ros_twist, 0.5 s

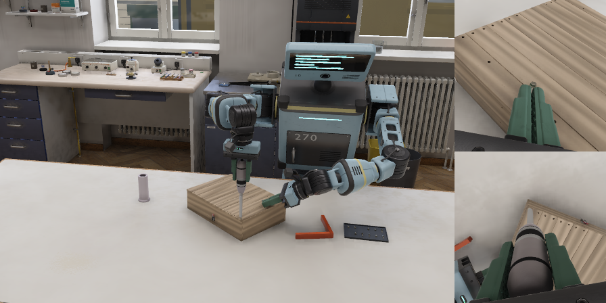R 647 -253 999, 0 0 -100, -9 -100 0, 33. L 545 -177 857, -8 -86 -50, -100 9 1, 2. Base. Camera 2054 -69 1643, -92 -15 -37, -17 99 1

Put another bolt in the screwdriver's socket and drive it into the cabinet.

right_twist: {linear: {x: -0.025, y: 0.047, z: 0.068}, angular: {x: 0.00, y: 0.00, z: 0.00}}
right_gripper: {position: 0.000}
left_twist: {linear: {x: 0.000, y: 0.003, z: 0.017}, angular: {x: -0.05, y: 0.00, z: 0.00}}
left_gripper: {position: 0.000}
cmd_vel: {linear: {x: 0.000, y: 0.000}, angular: {z: 0.000}}
